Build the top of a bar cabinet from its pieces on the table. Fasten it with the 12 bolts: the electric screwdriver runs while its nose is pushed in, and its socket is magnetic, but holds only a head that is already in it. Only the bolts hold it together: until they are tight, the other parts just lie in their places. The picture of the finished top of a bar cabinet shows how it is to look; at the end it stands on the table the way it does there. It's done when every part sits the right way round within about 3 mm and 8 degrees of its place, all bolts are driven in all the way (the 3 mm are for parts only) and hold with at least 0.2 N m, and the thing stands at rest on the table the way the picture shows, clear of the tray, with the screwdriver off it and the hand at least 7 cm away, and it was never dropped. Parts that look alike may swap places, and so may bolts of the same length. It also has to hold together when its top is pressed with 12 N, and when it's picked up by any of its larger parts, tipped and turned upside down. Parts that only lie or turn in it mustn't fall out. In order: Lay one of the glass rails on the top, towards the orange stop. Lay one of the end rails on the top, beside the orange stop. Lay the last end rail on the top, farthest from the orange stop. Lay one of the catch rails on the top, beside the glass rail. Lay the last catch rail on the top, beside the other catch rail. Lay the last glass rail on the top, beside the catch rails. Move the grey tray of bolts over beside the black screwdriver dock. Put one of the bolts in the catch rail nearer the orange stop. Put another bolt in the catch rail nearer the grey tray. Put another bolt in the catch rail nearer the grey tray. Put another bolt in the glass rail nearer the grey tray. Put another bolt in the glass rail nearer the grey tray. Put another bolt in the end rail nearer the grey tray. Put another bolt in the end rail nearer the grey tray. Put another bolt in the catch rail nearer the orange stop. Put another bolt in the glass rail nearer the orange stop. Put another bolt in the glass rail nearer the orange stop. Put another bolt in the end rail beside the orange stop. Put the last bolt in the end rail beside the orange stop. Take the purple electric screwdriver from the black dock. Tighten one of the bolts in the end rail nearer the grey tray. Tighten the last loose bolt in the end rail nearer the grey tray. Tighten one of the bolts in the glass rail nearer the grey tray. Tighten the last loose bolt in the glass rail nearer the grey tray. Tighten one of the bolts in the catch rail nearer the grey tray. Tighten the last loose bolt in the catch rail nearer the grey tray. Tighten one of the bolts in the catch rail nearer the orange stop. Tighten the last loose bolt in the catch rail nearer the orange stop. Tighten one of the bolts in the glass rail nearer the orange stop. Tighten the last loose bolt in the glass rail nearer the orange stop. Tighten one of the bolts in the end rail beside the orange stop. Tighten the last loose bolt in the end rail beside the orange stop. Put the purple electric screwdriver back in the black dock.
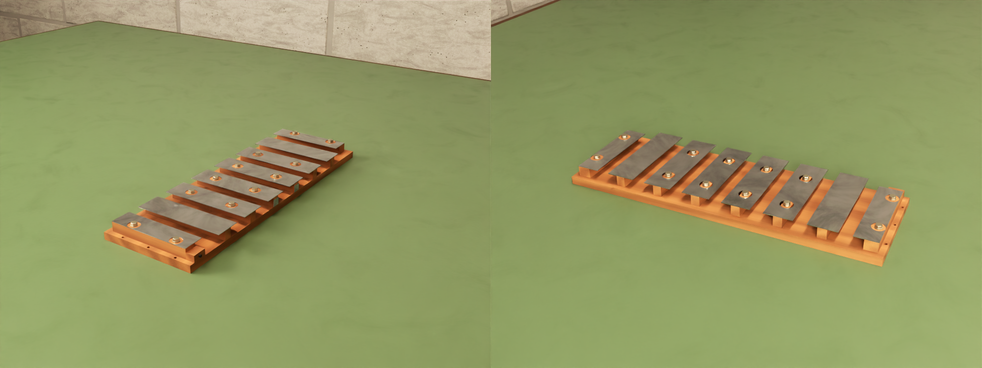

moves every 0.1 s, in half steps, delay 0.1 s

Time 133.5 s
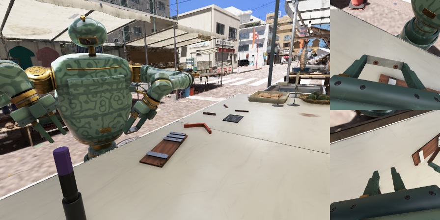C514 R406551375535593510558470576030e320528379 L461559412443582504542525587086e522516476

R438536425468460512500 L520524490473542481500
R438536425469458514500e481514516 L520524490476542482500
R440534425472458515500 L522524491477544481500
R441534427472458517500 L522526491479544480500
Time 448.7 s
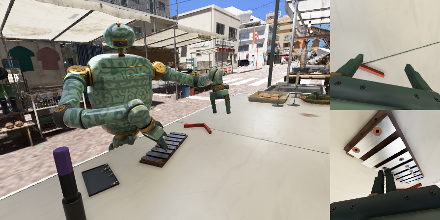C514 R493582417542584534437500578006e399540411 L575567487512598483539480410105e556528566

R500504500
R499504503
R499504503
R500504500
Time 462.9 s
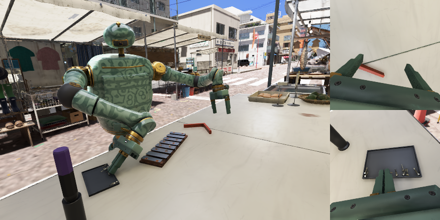C514 R444587385444564447431500573002e410518407 L575567487512598483539480410105e556528566

R501498502
hold
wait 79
R500494500
R500488500500504496500
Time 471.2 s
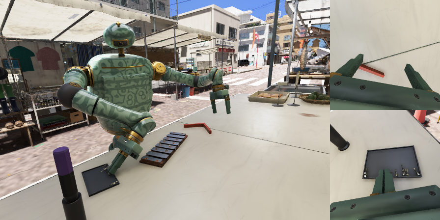C514 R444586385444564447431500573002e410518407 L575567487512598483539480410105e556528566

R499482503501508491500
R499480503500516485505
R498482501499526477500
R496484501500534472504
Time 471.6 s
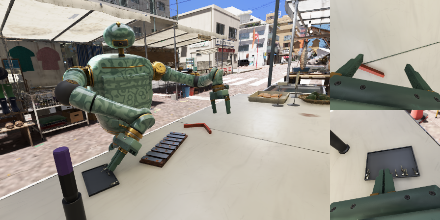C514 R444583385445568451437504577004e409515406 L575567487512598483539480410105e556528566

R496486501503538469500
R499488503502542467500
R496490501503544469500
R498490501504546471503
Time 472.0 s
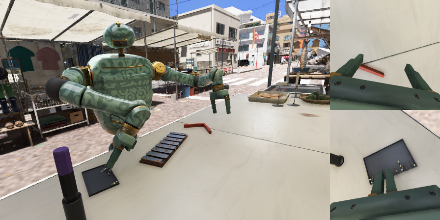C514 R443580385452582469468517593007e400510403 L575567487512598483539480410105e556528566

R498492501506546472500
R496494501507548474500
R496496501508550477500
R498498501509550479500
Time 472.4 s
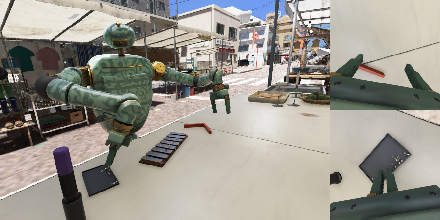C514 R443579386462591486503516599010e395509402 L575567487512598483539480410105e556528566

R499498503510550481500
R497500503511550485505
R494502502514552486500
R496504501515550488497
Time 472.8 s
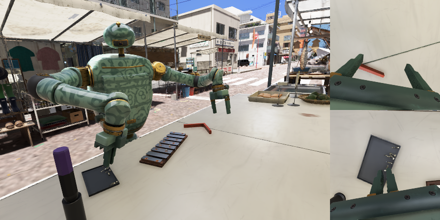C514 R443579386473596506542506591015e389509401 L575567487512598483539480410105e556528566

R496506501516550492500
R498510501519550493500
R498512501517546495500
R499514503514536497500
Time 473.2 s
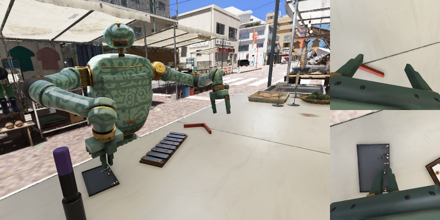C514 R442581386489595528576490564012e385511401 L575567487512598483539480410105e556528566

R499514503510526498500
R498512501507516497500
R498510501504508499500
hold
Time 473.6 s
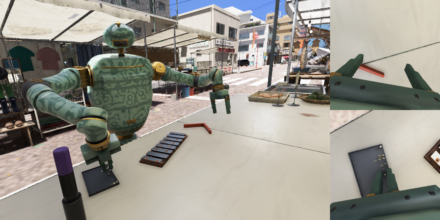C514 R442584386496593537586485549012e384514401 L575567487512598483539480410105e556528566

hold
hold
R498500501
hold
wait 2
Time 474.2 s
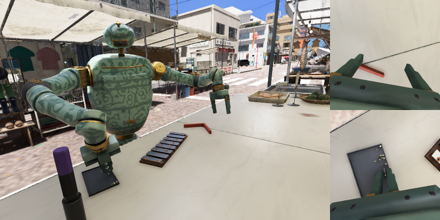C514 R442584386496593537586485548012e384514401 L575567487512598483539480410105e556528566

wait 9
R500500500
R500504500500502500500
R498506501
R498508501500502500500
R499508503500504500500
